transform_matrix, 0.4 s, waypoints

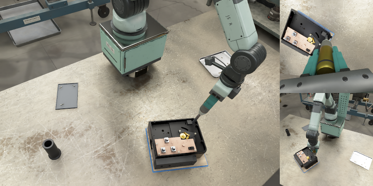R 485 6 229, -8 -8 -99, -26 96 -6, 32. Camera 662 -489 829, -46 40 -80, 57 82 8
matrix: -0.962 -0.259 -0.083 0.485 -0.253 0.964 -0.079 0.006 0.100 -0.055 -0.993 0.229; gripper: 0.032

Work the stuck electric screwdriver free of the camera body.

matrix: -0.962 -0.264 -0.076 0.485 -0.256 0.962 -0.096 0.009 0.099 -0.073 -0.992 0.230; gripper: 0.000
